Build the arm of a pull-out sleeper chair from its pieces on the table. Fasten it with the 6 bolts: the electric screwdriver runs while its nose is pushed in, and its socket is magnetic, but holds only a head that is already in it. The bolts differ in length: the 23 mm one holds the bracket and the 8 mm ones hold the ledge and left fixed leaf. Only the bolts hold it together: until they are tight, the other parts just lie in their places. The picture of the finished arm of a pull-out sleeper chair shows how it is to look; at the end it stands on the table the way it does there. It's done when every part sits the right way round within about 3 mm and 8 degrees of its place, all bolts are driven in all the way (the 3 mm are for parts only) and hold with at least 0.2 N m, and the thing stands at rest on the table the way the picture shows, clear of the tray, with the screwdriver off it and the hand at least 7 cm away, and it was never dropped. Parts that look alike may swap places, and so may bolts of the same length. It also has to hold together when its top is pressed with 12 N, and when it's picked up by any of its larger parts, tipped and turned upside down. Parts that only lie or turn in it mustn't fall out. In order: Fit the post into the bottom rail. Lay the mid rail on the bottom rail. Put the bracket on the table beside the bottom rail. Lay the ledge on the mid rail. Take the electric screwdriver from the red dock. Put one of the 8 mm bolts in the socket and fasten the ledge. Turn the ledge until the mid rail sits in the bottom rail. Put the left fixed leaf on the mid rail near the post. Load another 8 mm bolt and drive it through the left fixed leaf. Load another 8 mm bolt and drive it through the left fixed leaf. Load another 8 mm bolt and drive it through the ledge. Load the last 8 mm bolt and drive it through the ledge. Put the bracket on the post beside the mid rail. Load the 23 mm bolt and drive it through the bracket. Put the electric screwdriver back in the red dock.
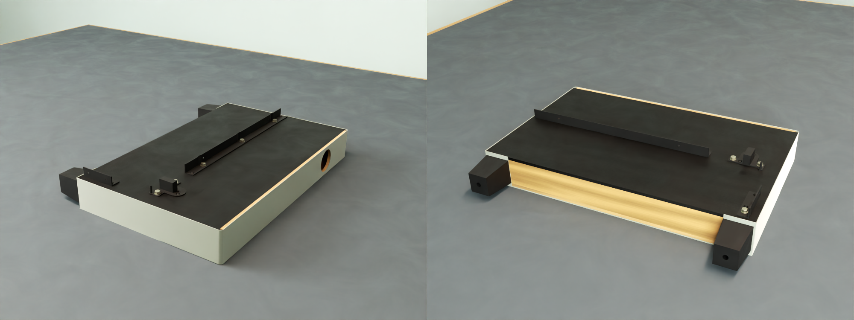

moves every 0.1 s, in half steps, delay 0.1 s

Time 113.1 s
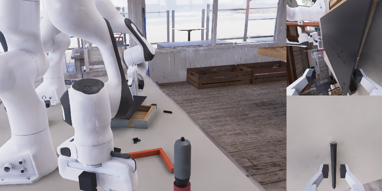C518 R470610384500600499593500463022e439462427 L482598564478535409505594535076e426485583

R498524499
R498530499
R499534502
R499530502
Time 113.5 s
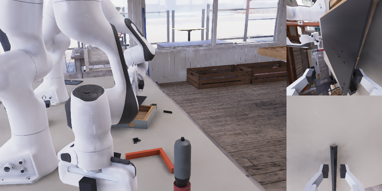C518 R470614384500600499593500463022e444465424 L482598564478535409505594535076e426485583

R498522501
R500512500
R500506500
R500504500
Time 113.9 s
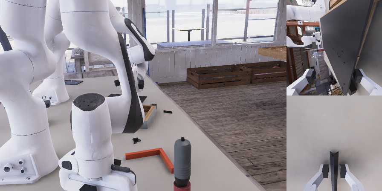C518 R470619384500600499593500463022e449469419 L482598564478535409505594535076e426485583

hold
hold
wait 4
R500502500
hold
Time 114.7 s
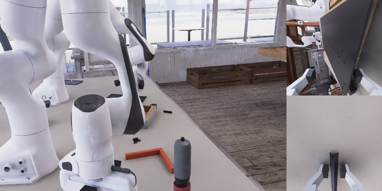C518 R470619384500600499593500463022e449469419 L482598564478535409505594535076e426485583

hold
R500502500
Re505502503
hold
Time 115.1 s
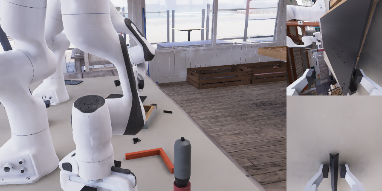C518 R470620384500600499593500463022e449469418 L482598564478535409505594535076e426485583

hold
R498502499
R500502500
R501502498
